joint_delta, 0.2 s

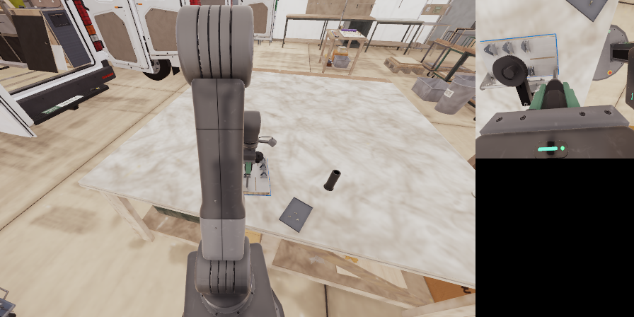R joints 9 28 102 0 50 -88, 444 -127 179, 0 -1 -100, -98 18 0, 32. Torso joints 449. Base. Camera -86 -11 736, 73 -10 -68, -13 -99 0

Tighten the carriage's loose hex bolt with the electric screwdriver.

R501506507499487500468 B500500500
